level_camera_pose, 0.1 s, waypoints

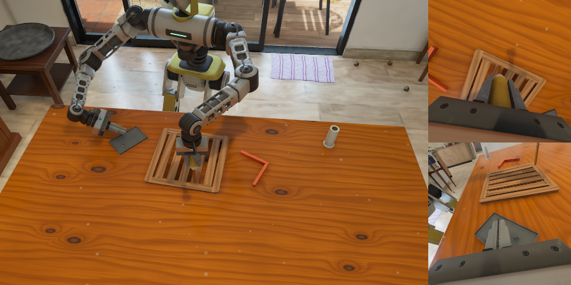R -400 1108 993, 88 48 -6, -7 0 -100, 2. L -77 1015 750, 0 100 -2, -100 0 -2, 31. Base. Camera 1171, 0 77 64, 100 0 0
R400777498588548494493500400002 L481754437500600498400500498031 B500500500

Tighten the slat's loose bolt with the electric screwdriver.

R400777498587548494493499400000 L480754438500600500400500498021
